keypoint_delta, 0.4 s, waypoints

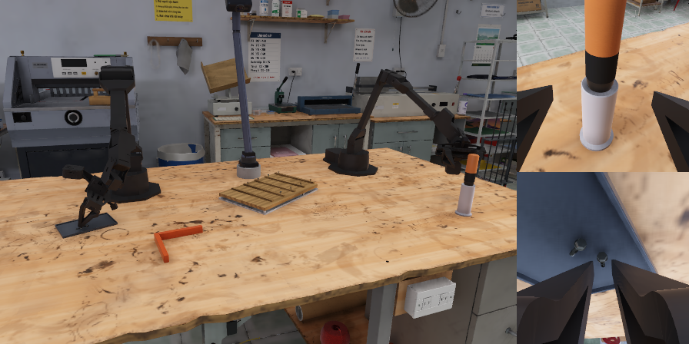R -497 446 965, -57 81 -15, 25 0 -97, 12. L 674 333 1167, -25 34 -91, -96 -1 27, 63. Camera 1230, 0 29 96, 100 -1 0

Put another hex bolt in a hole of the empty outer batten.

R500507500499499504502499495 L500500500500500500500499500
